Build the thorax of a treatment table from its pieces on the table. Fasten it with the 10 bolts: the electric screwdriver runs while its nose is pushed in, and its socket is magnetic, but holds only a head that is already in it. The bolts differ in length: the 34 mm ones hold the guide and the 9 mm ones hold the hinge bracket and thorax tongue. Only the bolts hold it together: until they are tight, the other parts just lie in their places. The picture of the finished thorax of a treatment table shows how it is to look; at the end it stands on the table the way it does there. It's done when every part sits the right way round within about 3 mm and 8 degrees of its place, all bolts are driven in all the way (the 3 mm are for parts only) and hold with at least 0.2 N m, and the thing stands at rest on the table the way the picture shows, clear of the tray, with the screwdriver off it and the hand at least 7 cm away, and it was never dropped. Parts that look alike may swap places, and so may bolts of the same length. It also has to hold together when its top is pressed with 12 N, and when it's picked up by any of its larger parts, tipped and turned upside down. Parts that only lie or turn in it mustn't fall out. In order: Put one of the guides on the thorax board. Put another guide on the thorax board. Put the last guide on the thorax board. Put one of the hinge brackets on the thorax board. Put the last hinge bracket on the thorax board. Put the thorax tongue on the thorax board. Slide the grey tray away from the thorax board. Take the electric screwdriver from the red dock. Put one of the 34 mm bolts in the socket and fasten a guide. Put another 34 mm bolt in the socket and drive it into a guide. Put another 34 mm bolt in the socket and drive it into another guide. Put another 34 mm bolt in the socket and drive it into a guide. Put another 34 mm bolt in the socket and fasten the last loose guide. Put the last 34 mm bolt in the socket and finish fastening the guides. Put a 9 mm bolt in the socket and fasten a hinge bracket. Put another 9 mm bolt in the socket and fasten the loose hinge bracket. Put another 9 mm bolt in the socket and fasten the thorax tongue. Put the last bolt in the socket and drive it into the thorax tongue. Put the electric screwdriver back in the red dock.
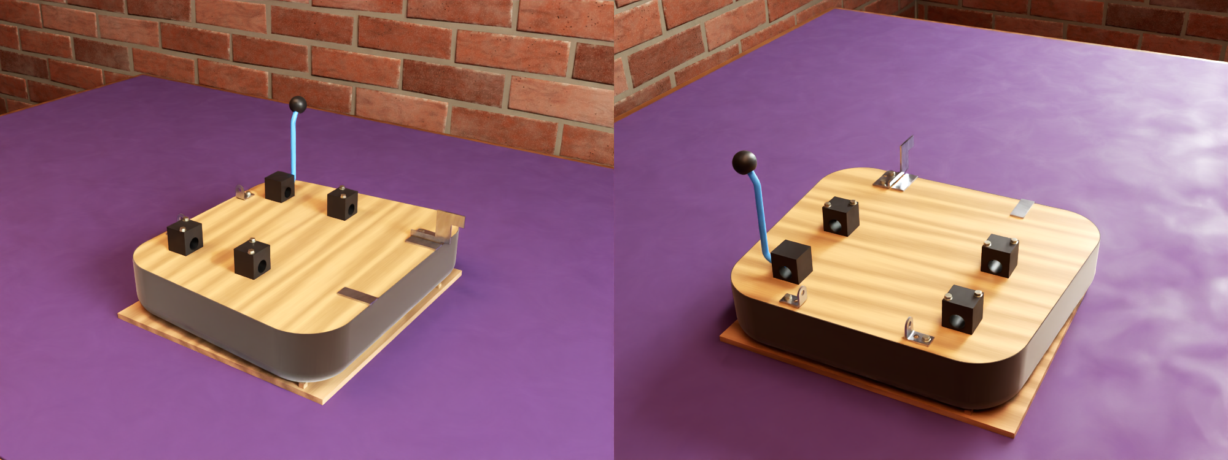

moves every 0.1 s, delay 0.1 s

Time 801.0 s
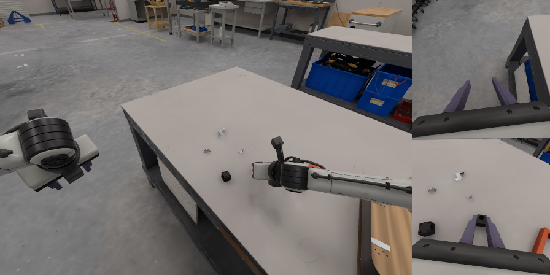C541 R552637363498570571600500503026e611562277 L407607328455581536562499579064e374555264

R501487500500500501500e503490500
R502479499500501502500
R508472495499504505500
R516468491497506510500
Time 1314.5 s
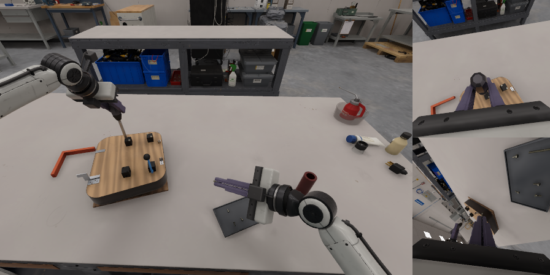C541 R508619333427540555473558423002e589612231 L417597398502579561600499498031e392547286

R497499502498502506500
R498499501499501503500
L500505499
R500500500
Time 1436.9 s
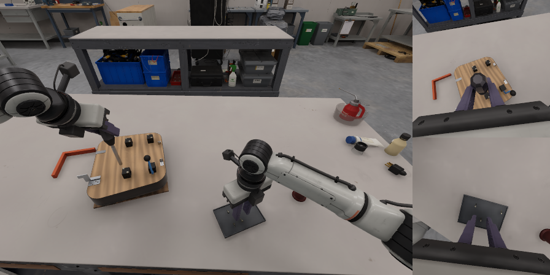C541 R529644320500600501588499548030e591585278 L428591358502579561600499497031e374548264

R500502501500501500500
R500505501
R499507501500502501500
R499508500500502501500
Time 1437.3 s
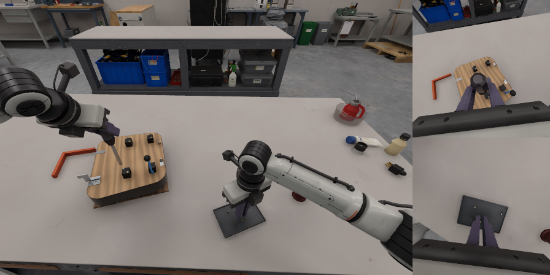C541 R529646320500600500589500546008e590585278 L428591358502579561600499497031e374548264

R500507500500502500500
R500506500
R500505500500501500500
R500504500
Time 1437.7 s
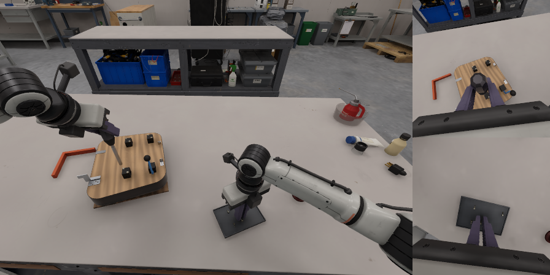C541 R529649320500600500590500544008e590586277 L428591358502579561600499497031e374548264

R499504500
R499503500
R500503500
hold
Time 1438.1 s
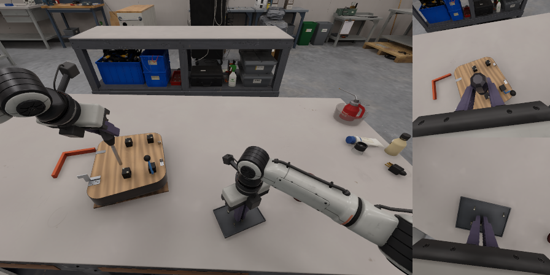C541 R528651320500600500590500544008e590587277 L428591358502579561600499497031e374548264

R501501499
hold
R500500500500500500492
hold
hold
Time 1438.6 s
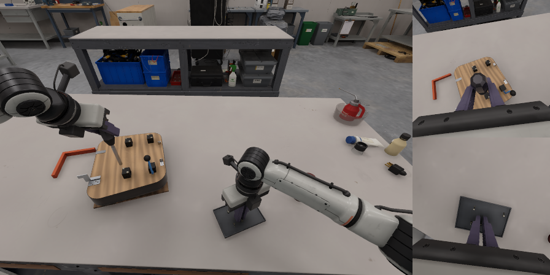C541 R529651320500600500590500544008e590587277 L428591358502579561600499497031e374548265

hold
hold
hold
hold
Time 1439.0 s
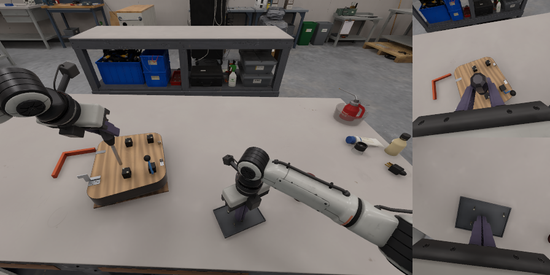C541 R528651320500600500590500544002e590587277 L428591358502579561600499497031e374548264

hold
hold
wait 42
R500498500
R500494500
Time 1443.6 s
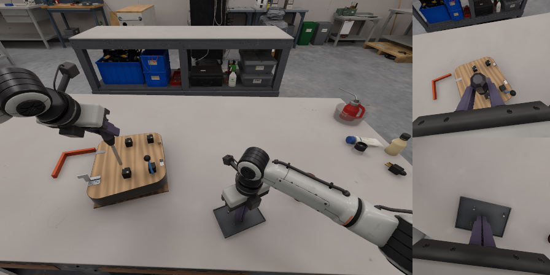C541 R528651320500600500590500544002e590587277 L428591358502579561600499497031e374548264

R500488501
R500482502500501500500
R500477502501502501500
R499478502502505502500
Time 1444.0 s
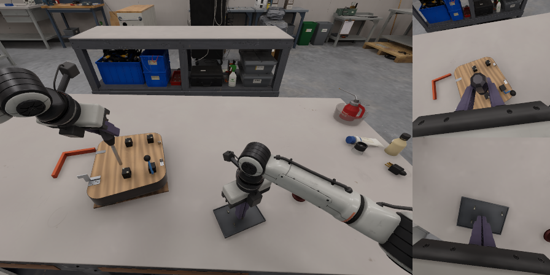C541 R528645321500600501590500543002e590585278 L428591358502579561600499497031e374548264

R498484502502509504500
R496490502503512506500
R495495503504514508500
R494496503504515508500
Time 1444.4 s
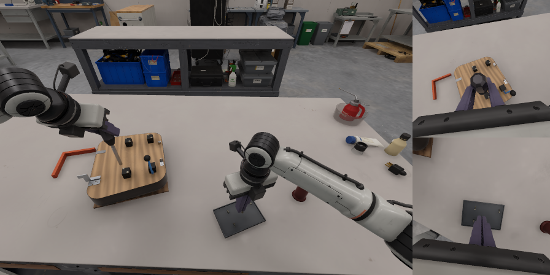C541 R527638322493600506596505529002e593586276 L428591358502579561600499497031e374548264

R494496503504515509500e510504490
R493496504504515509500
R493496504503515510500
R493495504502515510500
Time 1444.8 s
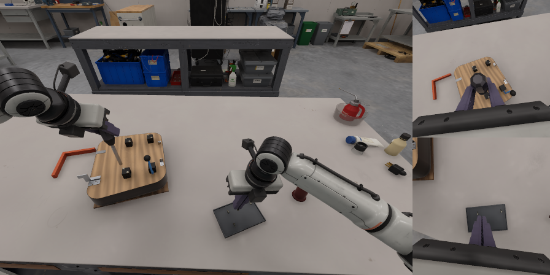C541 R524637323482597515598518507002e597588271 L428591358502579561600499497031e374548264

R493495503502515510500
R493495504502514510500
R494495504501514511500
R494496504500514511500
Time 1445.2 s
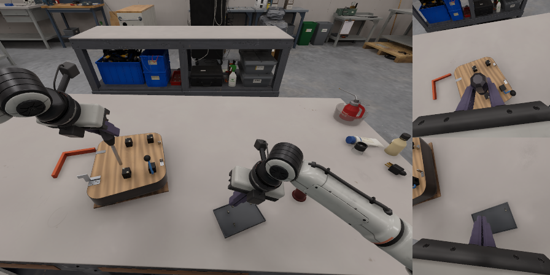C541 R521634325471593523593533485002e599592266 L428591358502579561600499497031e374548264

R494496504501514511500
R494496504501514512500
R494495504500514512500
R494495504499513512500
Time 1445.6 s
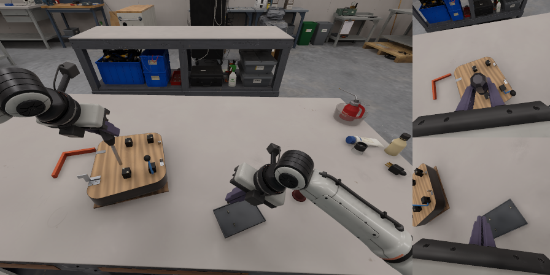C541 R518633327460587530580549466002e600596259 L428591358502579561600499497031e374548264

R493494503498513513500
R493494503498513513500
R493494503499512513500
R493494503498512513500
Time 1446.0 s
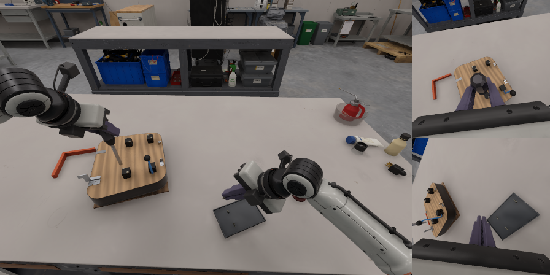C541 R515630328451579537561562450002e600600253 L428591358502579561600499497031e374548264

R494494503497511513500
R494494504497511514500
R494494504497511514500
R494494504497511514500
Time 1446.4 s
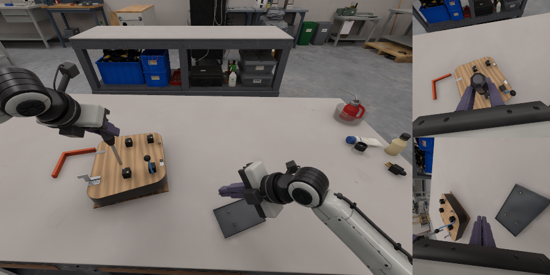C541 R512627330442569543537569438002e598604246 L428591358502579561600499497031e374548264

R494495503497510514500
R494495503496510515500
R494494503496509515500
R494493503496509515500 L501497499
